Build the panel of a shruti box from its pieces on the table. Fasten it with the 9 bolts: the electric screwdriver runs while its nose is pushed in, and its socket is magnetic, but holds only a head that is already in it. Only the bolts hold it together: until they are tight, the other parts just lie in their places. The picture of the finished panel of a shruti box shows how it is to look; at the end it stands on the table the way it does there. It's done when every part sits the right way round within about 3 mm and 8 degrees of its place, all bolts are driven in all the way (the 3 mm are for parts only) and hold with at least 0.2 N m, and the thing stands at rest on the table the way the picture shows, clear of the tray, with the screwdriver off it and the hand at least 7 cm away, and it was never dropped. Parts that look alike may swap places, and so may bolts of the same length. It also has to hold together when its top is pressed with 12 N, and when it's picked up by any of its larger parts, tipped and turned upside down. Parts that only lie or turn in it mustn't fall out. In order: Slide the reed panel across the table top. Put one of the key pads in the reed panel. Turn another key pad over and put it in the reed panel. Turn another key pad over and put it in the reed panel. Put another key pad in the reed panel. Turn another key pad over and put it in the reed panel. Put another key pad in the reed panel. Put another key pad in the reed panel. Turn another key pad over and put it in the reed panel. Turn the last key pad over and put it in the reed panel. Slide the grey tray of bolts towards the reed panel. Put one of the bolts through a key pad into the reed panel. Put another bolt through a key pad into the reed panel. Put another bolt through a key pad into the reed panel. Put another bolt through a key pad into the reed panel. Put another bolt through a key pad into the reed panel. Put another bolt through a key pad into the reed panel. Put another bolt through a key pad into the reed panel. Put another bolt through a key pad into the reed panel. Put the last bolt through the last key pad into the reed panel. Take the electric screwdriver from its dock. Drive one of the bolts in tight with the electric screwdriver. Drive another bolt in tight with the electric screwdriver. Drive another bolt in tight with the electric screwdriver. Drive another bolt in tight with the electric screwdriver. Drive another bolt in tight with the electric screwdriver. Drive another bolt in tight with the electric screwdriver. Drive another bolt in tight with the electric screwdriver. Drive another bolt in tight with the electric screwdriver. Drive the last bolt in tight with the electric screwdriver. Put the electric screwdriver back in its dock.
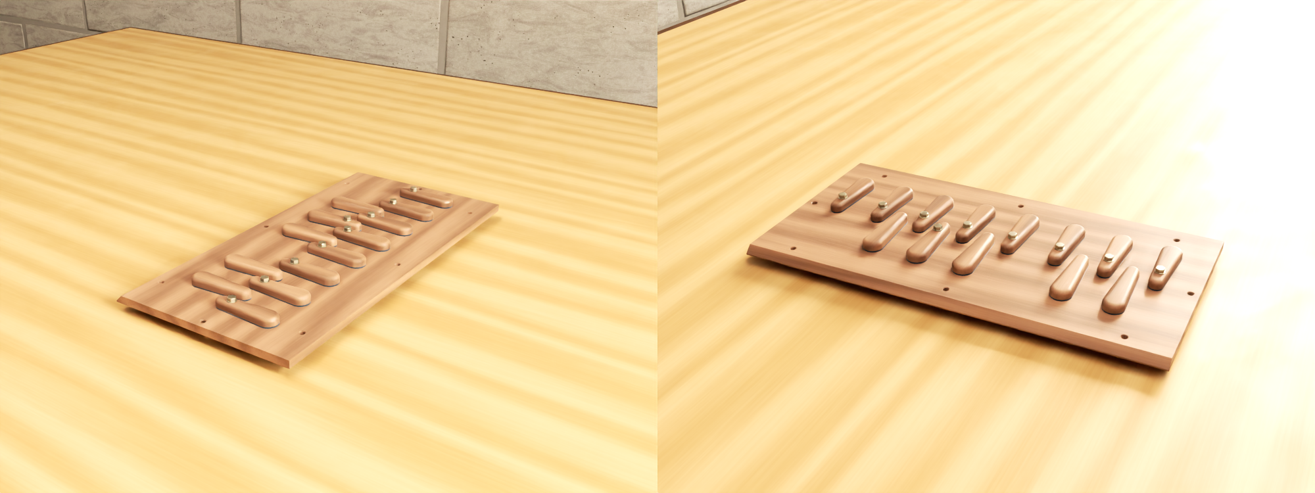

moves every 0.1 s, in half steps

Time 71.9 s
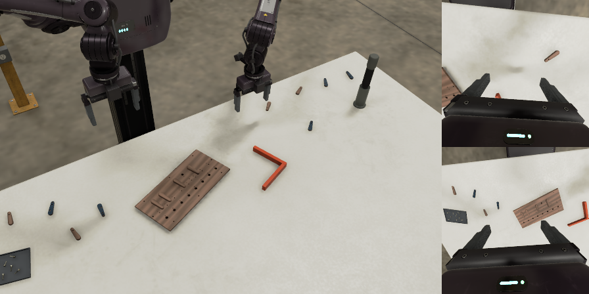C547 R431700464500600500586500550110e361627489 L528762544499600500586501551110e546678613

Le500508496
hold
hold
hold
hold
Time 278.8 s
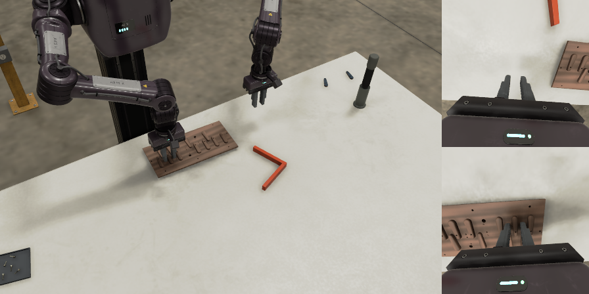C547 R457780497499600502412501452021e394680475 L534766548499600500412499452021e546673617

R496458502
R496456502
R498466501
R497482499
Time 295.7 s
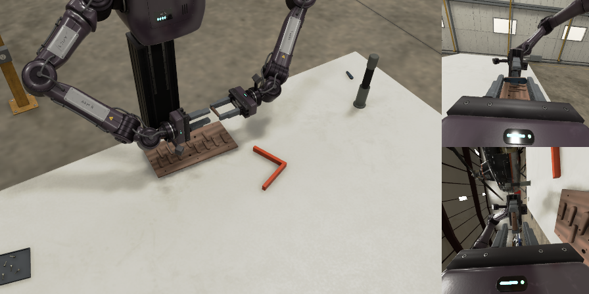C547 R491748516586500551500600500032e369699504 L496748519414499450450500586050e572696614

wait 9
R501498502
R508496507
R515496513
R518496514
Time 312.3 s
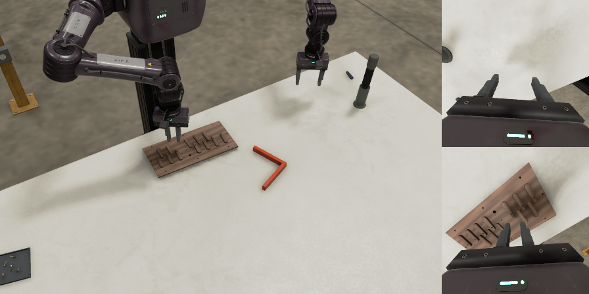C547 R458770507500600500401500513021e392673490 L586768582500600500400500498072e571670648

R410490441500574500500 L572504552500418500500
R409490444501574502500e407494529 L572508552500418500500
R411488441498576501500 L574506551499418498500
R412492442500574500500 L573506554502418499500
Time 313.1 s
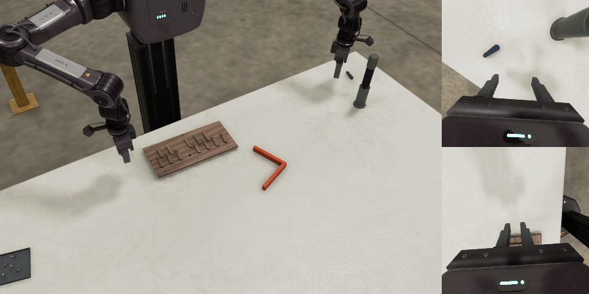C547 R423766483500600501461499592021e358672505 L620771605500600500474500404072e570672651

R488498493498510501500 L572506548500420500500
L560512542499432498500
L542524531501452497500
L522530518502474499500
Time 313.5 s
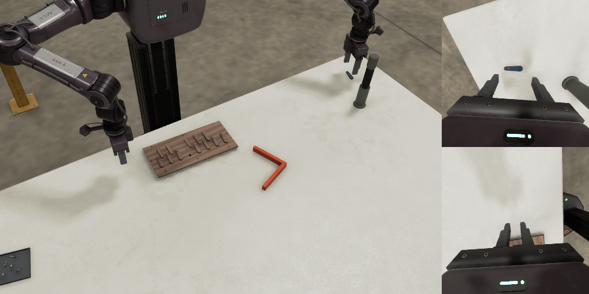C547 R422766482499600500465500594021e357672505 L634775614500600500524500403072e573673643

L508530507500490500500
L499522503
hold
L498500501
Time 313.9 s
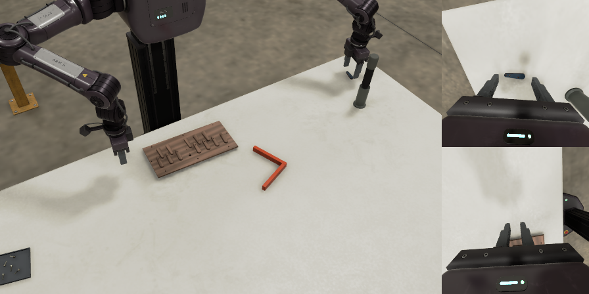C547 R422766482499600500465500594021e357672505 L635780615499600500529500404072e573675640

hold
hold
hold
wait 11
L496502502
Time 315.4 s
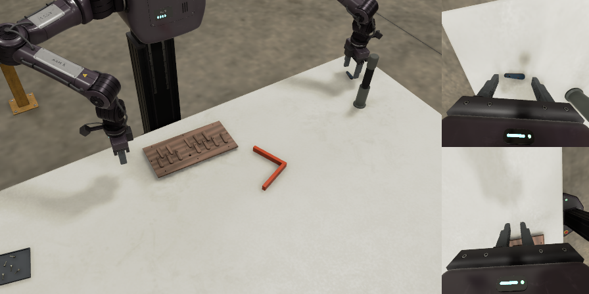C547 R422766482499600500465500594021e357672505 L635780615500600500528500404072e573675640

L496508502
L496514502
L497516504
L496514502499500498500
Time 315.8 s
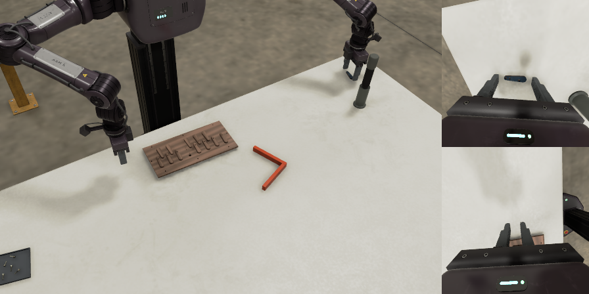C547 R422766482499600500465500594021e357672505 L635784615500600500528500404072e574676639

L496512502
L497506499
L497502499
hold
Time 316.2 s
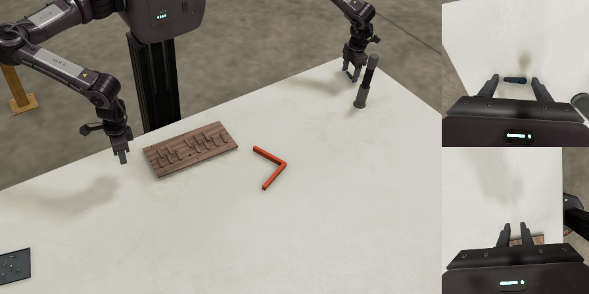C547 R422766482499600500465500594021e357672505 L635786615500600499529499404072e574677638

L498498501500500500460
L498496501500500500460
L496496502502500499460
L496496502502500499460
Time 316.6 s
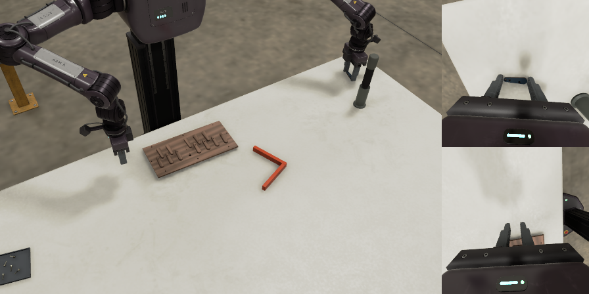C547 R422766482499600500465500594021e357672505 L635786615500600500529500404051e574677638

L498498501500500500460
L498498501500500500490
L497498499500500500490
L498498501499500498490
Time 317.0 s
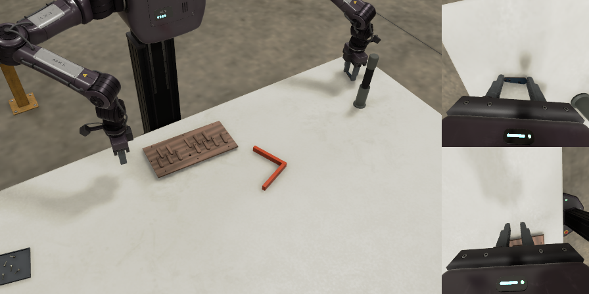C547 R422766482499600500465500594021e357672505 L635786615500600500529500404050e574677638

hold
L496498502500500500500
hold
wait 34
L498494501
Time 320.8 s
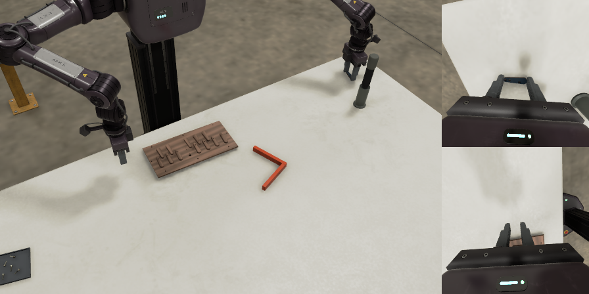C547 R422766482499600500465500594021e357672505 L635786615501600500529500404050e574677639

L497482499
L495464498498502501500
L480444490497504504500
L460432477494508510500
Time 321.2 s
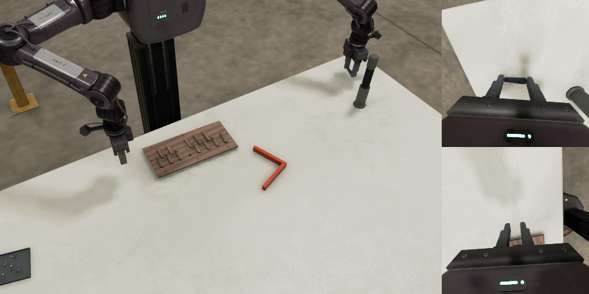C547 R422766482499600500465500594021e357672505 L633779614499600499527499404050e573674643

L435448458488516517500
L415472443484522523500
L407484436483526524500
L406486434481526525500
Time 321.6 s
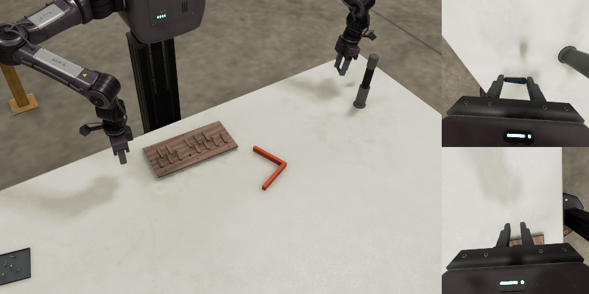C547 R422766482499600500465500594021e357672505 L619771604486599491515493401050e571673648

L402486436480524523500
L402484439477524522500
L402484439476524523500
L402484436476522523500
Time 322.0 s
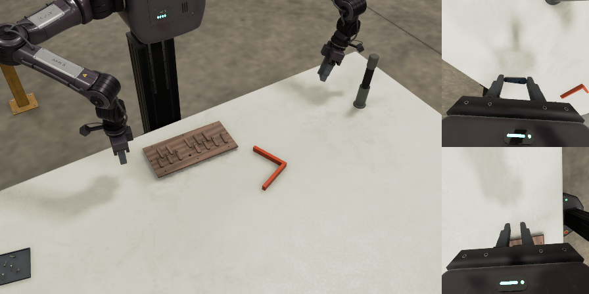C547 R422766482499600500465500594021e357672505 L595768588465591479496476403050e570673650

L403484433475522521500
L404484435472522520500
L404484435471520518500
L404482435471518518500
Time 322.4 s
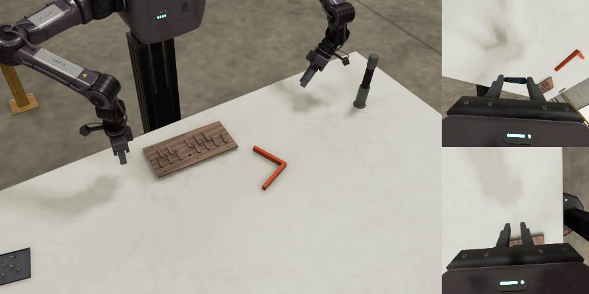C547 R422766482499600500465500594021e357672505 L575764574448579469486456411050e570673650

L405482437469518519500
R501498502501500497511 L407482436468518517500e507500483
R515496508506498488500 L407484436468516517500
R536492518513498476500 L405484437466516517500
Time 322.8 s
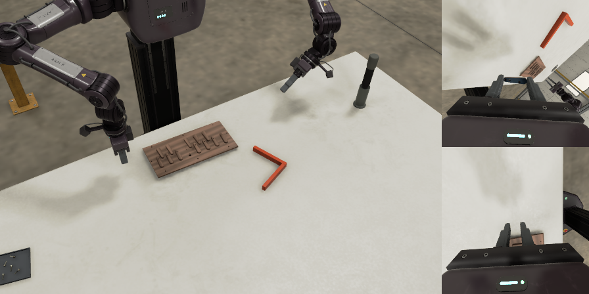C547 R424765483503600502464499593025e356671506 L554760559433563461482435426050e571674647

R565488533524496457500 L404484440466514517500
R593482546531492441500 L405480437466512517500
R606474553536492432500 L407480436465512515500e511516459
R610468553538494426500e494514505 L410482437465510515500
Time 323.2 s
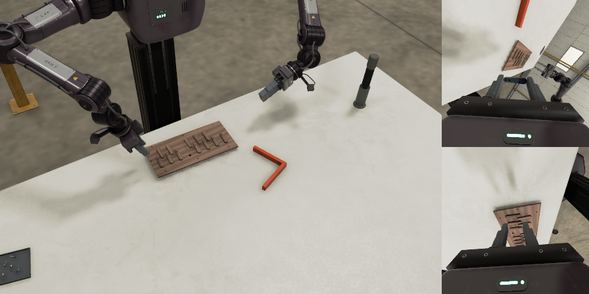C547 R439763491535591521460495591032e352674509 L536757547424546455483418445050e573677640

R609464552537494424500 L410480437463508516500
R608460552536494423500 L409482440463508516500
R605460552535496421500 L410482441464506513500
R602460551534498424500 L411480439464504513500
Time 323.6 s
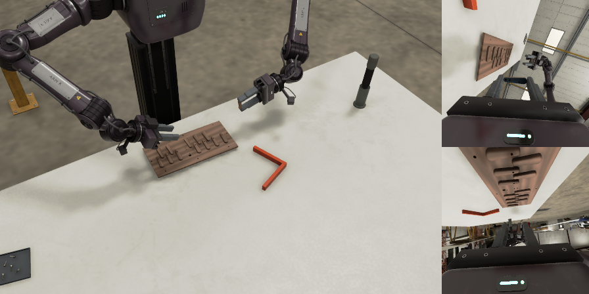C547 R467754503578542546452495587032e356680508 L514752532416522451490404473050e574685629

R590464548530498432500 L411480441464502513500
R575472541522500445500e554576483 L419482448466500512500e486554438
R562484537513502467500 L441486462474500510500
R553492532 L462490476484500508500
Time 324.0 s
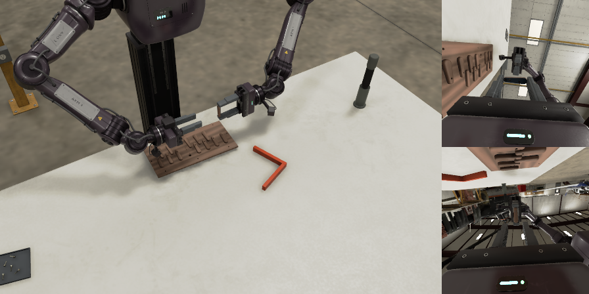C547 R484748512587501550450500587032e366694504 L498748520414503450499400497050e572695617

R543494526 L480494492
R532496520
R517498512500500500500
R504500505
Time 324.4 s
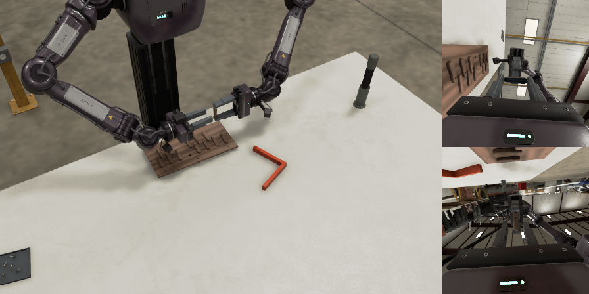C547 R491747516587500550450500587032e370697503 L495748519414500449500400500050e571697616

hold
L498500501
hold
hold
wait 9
